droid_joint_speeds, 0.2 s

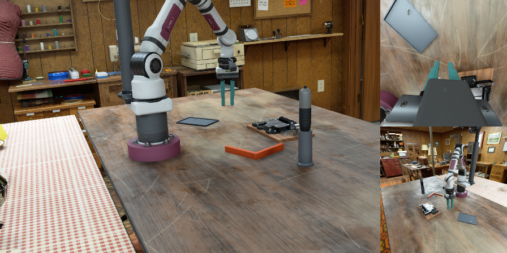R joints -28 34 105 -7 47 -64, 350 204 91, -1 6 -100, 97 -24 -2, 22. Camera -315 -1402 450, 29 92 -25, 95 -32 -7

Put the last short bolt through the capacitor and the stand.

[-0.56, 0.12, -0.06, -0.13, -0.09, 0.95, 0.72]
